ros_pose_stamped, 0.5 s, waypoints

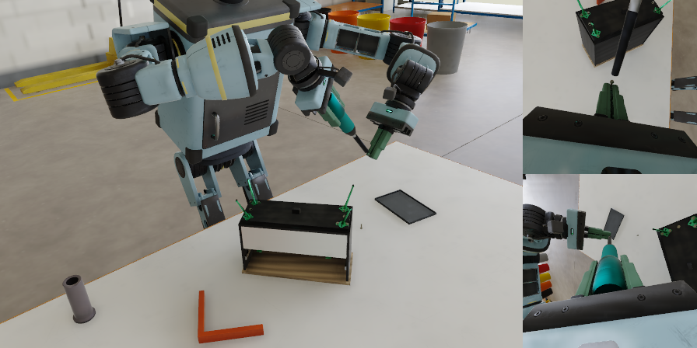R 500 -30 362, -2 63 -78, 42 -70 -58, 36. L 500 101 219, 0 -64 -77, -100 0 0, 2. Base. Camera 1143 -685 716, -72 50 -48, 60 80 -7
right_pose: {position: {x: 0.5003, y: -0.0301, z: 0.3622}, orientation: {x: -0.920, y: -0.206, z: -0.062, w: 0.327}}
right_gripper: {position: 0.0364}
left_pose: {position: {x: 0.5004, y: 0.1007, z: 0.2185}, orientation: {x: 0.664, y: -0.667, z: 0.239, w: 0.241}}
left_gripper: {position: 0.0019}
base: {forward: 0.0000, left: 0.0000, turn_left: 0.000}

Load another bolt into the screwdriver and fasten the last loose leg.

right_pose: {position: {x: 0.5003, y: -0.0279, z: 0.3602}, orientation: {x: -0.920, y: -0.205, z: -0.062, w: 0.329}}
right_gripper: {position: 0.0000}
left_pose: {position: {x: 0.4994, y: 0.1008, z: 0.2195}, orientation: {x: 0.664, y: -0.667, z: 0.239, w: 0.241}}
left_gripper: {position: 0.0001}
